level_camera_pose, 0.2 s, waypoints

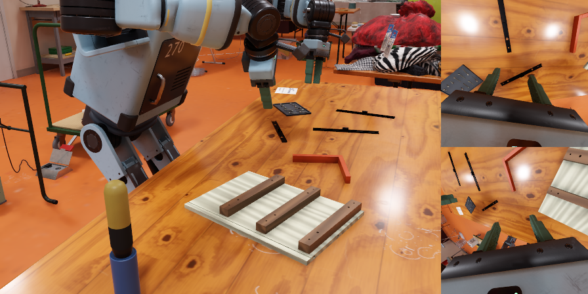R 108 247 959, 19 85 50, -18 53 -83, 62. L 289 308 1344, -9 98 -18, -55 -20 -81, 60. Base. Camera 471, -1 37 93, 100 2 0
R527562490519585550482553417062 L572577586491598482445480419060 B500500500

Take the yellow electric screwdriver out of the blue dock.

R520561479516588546483548414062 L573578597495600492437491423060
